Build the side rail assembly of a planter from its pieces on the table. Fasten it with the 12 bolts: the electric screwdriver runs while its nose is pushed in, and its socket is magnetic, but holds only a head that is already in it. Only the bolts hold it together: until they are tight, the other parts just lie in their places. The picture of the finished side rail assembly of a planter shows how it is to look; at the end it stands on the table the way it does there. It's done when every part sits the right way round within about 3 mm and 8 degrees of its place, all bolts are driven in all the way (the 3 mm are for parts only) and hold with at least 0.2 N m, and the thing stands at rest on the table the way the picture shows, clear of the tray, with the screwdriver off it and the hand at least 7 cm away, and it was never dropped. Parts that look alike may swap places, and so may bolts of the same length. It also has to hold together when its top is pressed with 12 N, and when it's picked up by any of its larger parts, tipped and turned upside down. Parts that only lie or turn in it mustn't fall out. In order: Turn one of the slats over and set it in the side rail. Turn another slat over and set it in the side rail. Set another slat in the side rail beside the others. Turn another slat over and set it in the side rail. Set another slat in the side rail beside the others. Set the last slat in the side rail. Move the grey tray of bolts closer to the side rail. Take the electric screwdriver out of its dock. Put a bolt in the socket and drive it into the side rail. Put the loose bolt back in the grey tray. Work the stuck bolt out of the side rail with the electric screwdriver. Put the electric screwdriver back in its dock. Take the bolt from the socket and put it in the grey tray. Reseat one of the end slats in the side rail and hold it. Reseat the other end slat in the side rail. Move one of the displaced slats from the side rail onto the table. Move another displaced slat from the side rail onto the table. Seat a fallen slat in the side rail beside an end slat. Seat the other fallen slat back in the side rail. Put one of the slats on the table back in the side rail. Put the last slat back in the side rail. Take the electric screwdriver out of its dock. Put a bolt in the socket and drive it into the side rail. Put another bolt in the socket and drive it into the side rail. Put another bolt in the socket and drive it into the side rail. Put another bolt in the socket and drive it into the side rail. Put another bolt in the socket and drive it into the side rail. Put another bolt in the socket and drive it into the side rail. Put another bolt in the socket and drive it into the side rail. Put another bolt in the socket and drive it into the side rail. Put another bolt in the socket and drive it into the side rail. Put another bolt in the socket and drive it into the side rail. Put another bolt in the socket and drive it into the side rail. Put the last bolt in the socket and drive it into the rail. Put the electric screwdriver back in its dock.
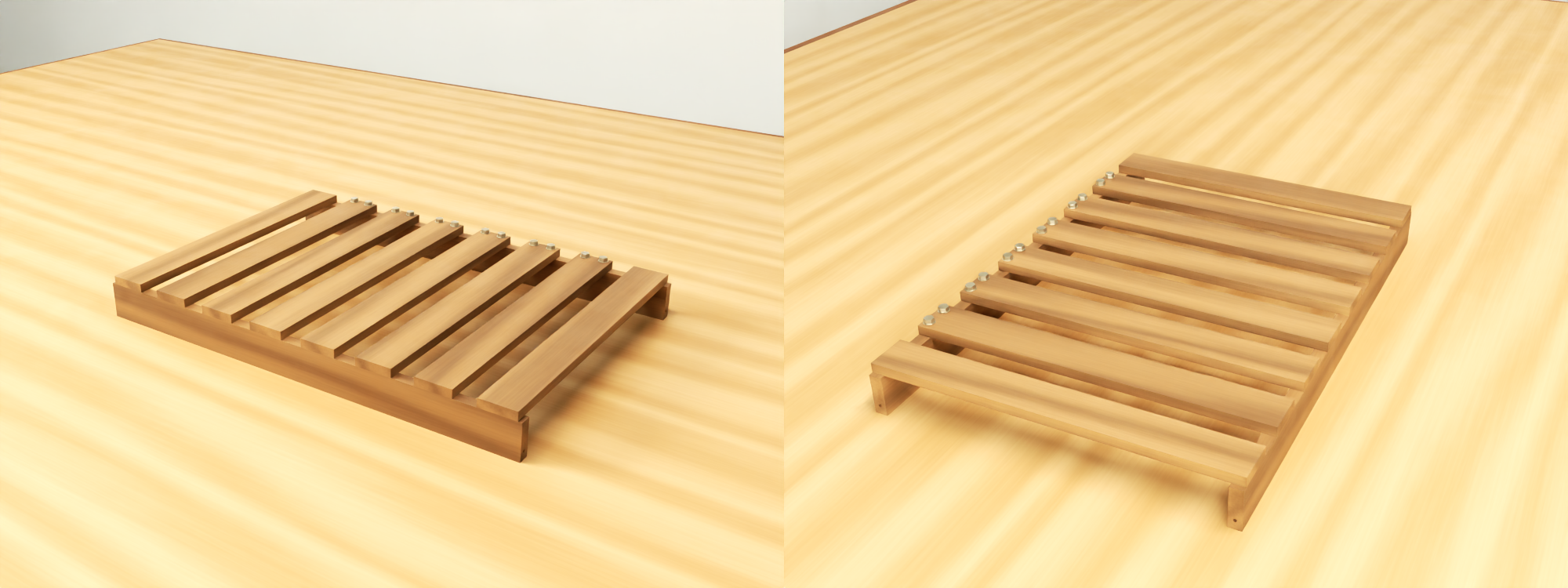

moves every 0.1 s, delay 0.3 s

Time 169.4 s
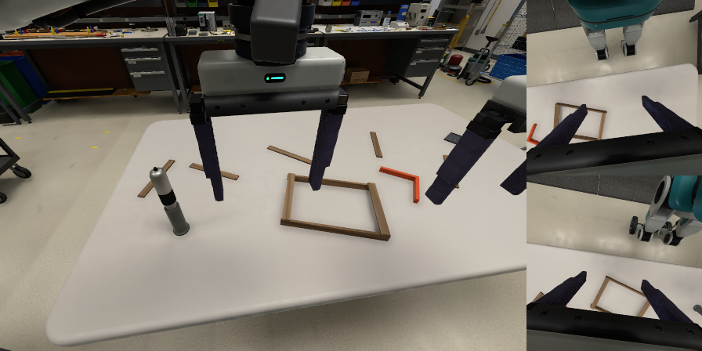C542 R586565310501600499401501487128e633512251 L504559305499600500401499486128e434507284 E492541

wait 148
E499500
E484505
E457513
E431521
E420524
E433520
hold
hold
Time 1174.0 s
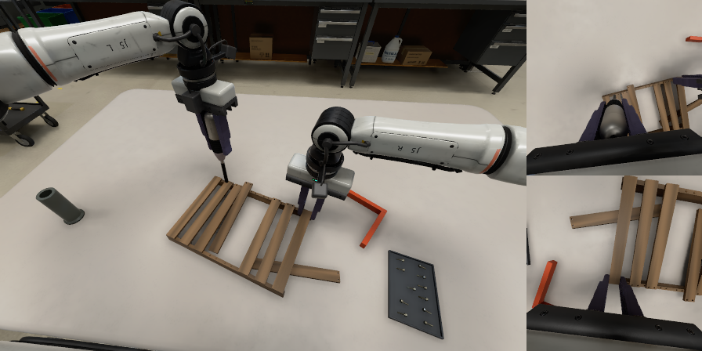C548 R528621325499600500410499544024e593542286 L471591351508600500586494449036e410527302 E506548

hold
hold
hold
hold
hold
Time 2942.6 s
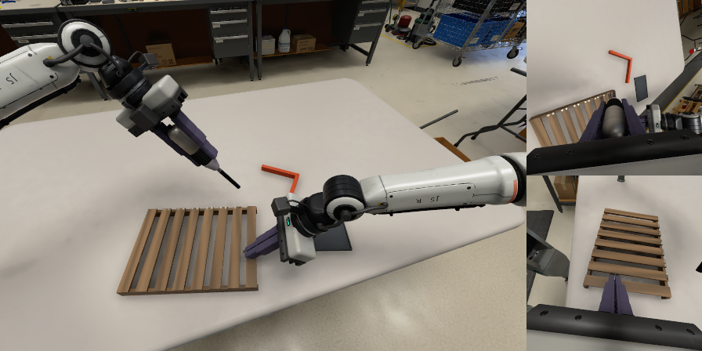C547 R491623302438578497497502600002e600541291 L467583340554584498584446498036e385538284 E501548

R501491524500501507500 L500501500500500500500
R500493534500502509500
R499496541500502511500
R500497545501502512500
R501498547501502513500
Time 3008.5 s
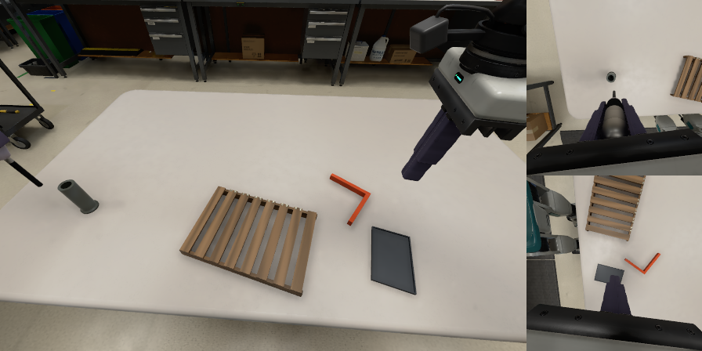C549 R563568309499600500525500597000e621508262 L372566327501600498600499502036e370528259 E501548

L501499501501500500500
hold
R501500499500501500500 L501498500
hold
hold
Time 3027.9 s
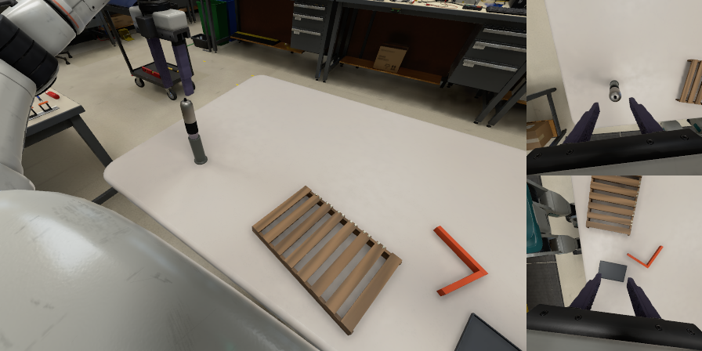C548 R599568259499600501575500566060e621508189 L444570389500600498584499446070e414527327 E532548

done
